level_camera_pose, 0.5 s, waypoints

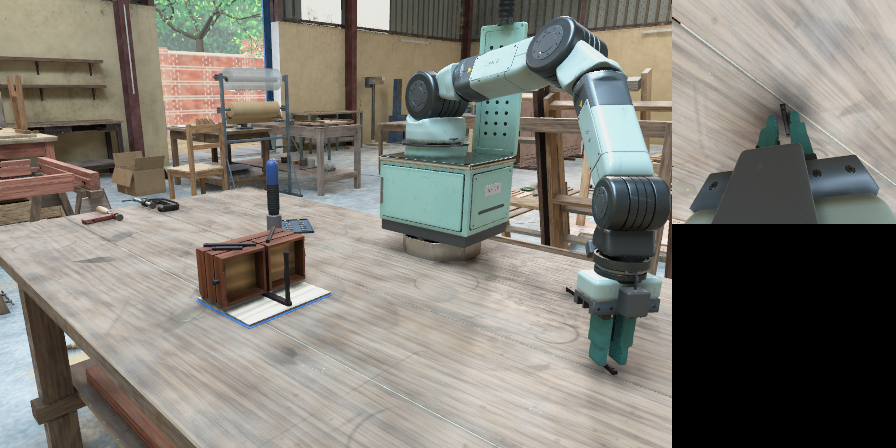R 392 369 641, 1 100 0, -100 1 -7, 20. Camera 389, 0 26 97, 100 1 0
R598592410501600500400501493020

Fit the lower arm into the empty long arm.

R598592410501600500400501493023
